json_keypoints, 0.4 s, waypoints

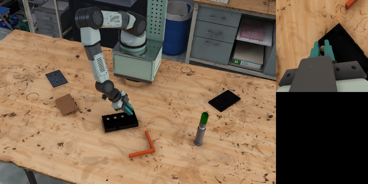R 353 75 58, -23 53 -82, 97 7 -22, 16. Camera 1398 423 1161, -72 -21 -66, -30 95 3
{"arm": {"points": [380.6, 12.1, 156.4, 336.1, 74.1, 62.1, 370.8, 76.8, 54.2]}}

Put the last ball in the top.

{"arm": {"points": [380.1, 11.9, 147.1, 337.0, 74.0, 52.5, 368.8, 76.5, 45.3]}}
